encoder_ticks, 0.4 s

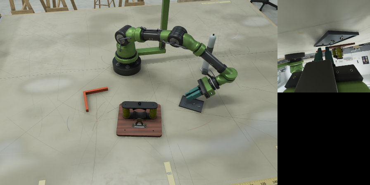R joints -46 67 16 59 -90 137 -73, 322 279 793, -3 -82 -57, 100 -4 0, 13. Camera 1078 -95 1652, -69 11 -72, 15 99 0
1519,2815,2228,2719,1019,3604,1220,13

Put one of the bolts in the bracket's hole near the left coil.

1527,2826,2236,2715,1029,3592,1241,13
